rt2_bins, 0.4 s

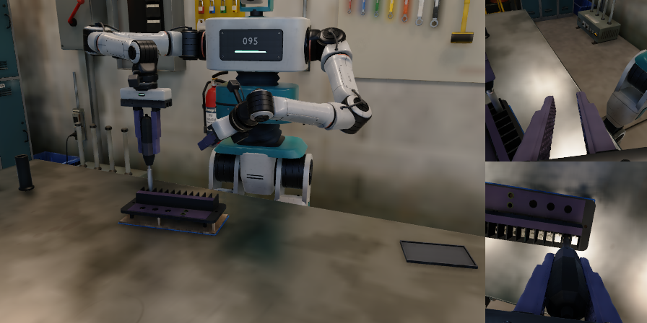R 449 -211 188, 1 -1 -100, 1 -100 1, 33. L 377 -64 197, -49 -70 -52, -86 49 15, 30. Base. Camera 1460 332 495, -92 -25 -29, -26 97 0

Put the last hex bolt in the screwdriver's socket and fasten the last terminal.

0 128 127 127 128 128 128 255 128 128 128 128 128 128 196 128 128 128
